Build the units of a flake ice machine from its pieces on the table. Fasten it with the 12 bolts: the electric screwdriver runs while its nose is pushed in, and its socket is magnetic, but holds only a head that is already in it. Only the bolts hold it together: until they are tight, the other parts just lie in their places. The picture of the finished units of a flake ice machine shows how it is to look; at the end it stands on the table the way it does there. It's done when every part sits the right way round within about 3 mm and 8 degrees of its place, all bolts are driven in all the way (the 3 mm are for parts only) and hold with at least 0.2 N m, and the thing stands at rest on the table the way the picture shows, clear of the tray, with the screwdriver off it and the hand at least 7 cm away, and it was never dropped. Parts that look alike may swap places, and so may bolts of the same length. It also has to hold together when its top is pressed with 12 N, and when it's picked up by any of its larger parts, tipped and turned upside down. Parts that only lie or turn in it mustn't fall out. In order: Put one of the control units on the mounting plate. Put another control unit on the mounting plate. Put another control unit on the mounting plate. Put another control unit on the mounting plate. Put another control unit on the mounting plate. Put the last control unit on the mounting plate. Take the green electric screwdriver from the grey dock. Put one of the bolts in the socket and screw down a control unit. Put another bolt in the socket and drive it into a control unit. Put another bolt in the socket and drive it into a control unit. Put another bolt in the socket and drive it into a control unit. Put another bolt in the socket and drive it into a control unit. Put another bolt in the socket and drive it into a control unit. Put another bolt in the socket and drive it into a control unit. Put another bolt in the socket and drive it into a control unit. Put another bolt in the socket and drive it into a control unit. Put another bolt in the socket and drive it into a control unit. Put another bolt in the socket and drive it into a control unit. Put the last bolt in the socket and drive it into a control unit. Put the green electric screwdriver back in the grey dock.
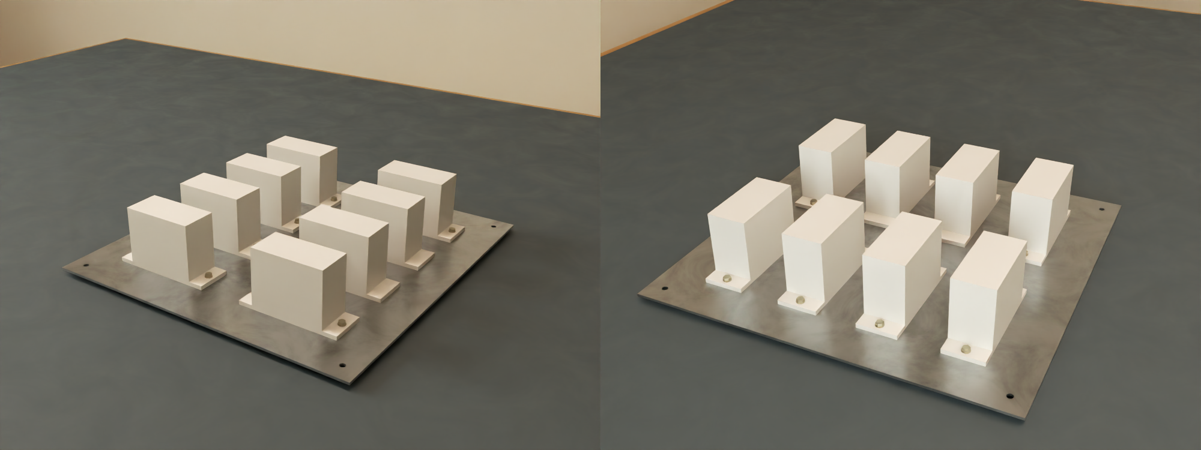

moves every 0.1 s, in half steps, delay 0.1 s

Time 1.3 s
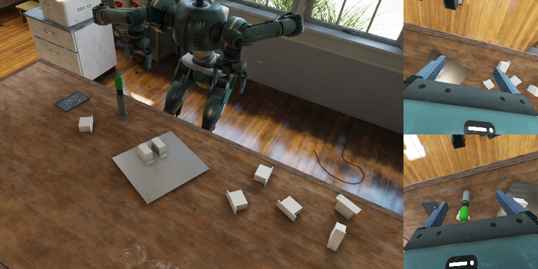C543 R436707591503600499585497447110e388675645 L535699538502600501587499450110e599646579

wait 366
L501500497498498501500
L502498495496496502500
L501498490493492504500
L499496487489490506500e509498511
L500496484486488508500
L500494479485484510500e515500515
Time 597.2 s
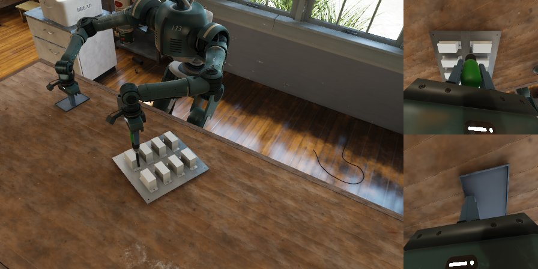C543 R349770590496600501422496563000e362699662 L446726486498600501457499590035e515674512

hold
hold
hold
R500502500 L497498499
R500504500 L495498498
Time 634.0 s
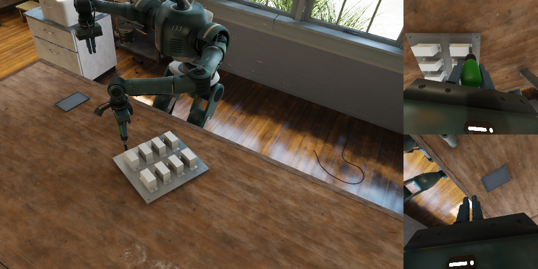C543 R379704608498600497416497446007e360675676 L431731502498600500457499590035e504676514

hold
hold
hold
hold
hold
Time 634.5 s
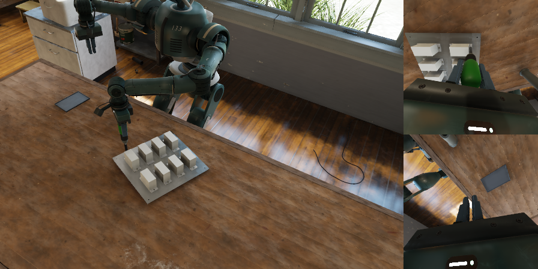C543 R379704608498600497416497446007e360675676 L431731501498600500456499590035e504676514

hold
hold
hold
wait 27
R494500501 L500508500
R485500506 L500504500
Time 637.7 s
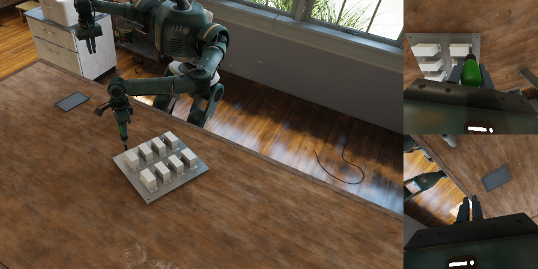C543 R379704608498600497416497446007e360675676 L431731502498600500457499590035e504676514

R469500515e505494525 L500494500
R448500526 L500480500
R428500535 L501462502
R414500543 L497432504
R411500545 L495422512
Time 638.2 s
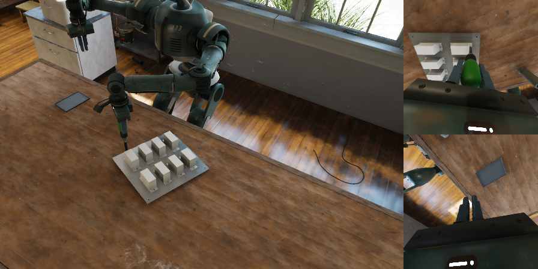C543 R366704614499600497416497446007e361675683 L431725502498600501457499590035e505674514

R416500542 L491428530
R427502538 L488442552
R441500530 L483458578
R457500521 L479472594
R471500514 L477478604500500500500
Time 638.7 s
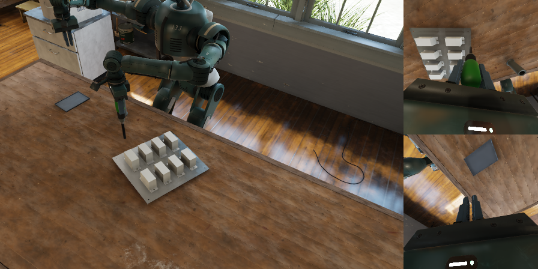C543 R347704623499600497416497446007e364676692 L428710514498600500457499590035e502666516

R484500509 L478480606
L477480607
R498500501 L477480607
L477480607
L477480604
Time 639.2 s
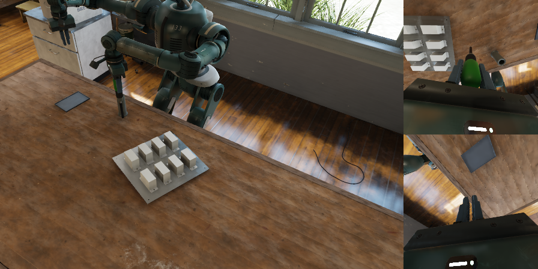C543 R344704625498600497416497446007e364676693 L422705542498600500456499590035e494662519

L476480605
L476480602
L477482595
L481484581
L485488568
